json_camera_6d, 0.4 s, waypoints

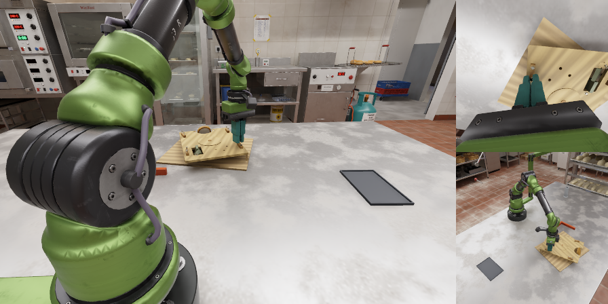R 34 -45 693, 2 91 42, -85 23 -47, 6. Camera 314, -1 -90 -43
{"arm": {"position": [0.034, -0.045, 0.693], "rotation": [0.522, 0.354, -0.776, -0.853, 0.233, -0.467], "gripper": 0.006}}

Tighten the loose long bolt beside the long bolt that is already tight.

{"arm": {"position": [0.037, -0.046, 0.694], "rotation": [-0.079, 0.431, -0.899, -0.997, -0.019, 0.079], "gripper": 0.006}}
